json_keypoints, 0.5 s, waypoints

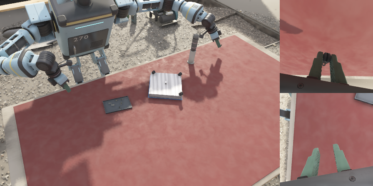R 438 -245 121, -8 24 -97, 94 34 1, 30. L 425 837 64, 31 43 -85, -83 56 -2, 17. Base. Camera 1362 -310 909, -63 34 -70, 47 88 1
{"right": {"points": [447.3, -274.6, 237.3, 414.1, -253.9, 121.1, 461.0, -236.8, 121.5]}, "left": {"points": [387.5, 785.0, 165.5, 409.7, 847.2, 63.6, 440.1, 826.7, 64.3]}, "base": [0.0, 0.0, 0.000]}

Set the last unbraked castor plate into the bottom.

{"right": {"points": [447.0, -274.8, 237.6, 413.9, -254.1, 121.4, 460.8, -236.9, 121.8]}, "left": {"points": [401.1, 718.8, 265.9, 425.3, 772.0, 159.7, 457.7, 762.1, 167.8]}, "base": [0.1, 0.1, 0.000]}
